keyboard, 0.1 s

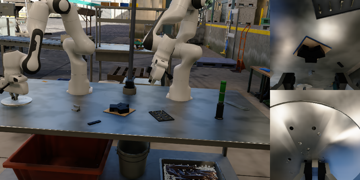R -707 502 1534, 0 100 0, -91 0 42, 8. L 109 362 1496, -34 94 -3, 10 0 -99, 58. Camera 1309, 1 27 96, 100 -4 0

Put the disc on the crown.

R> d13 r7 s7 q8 x7
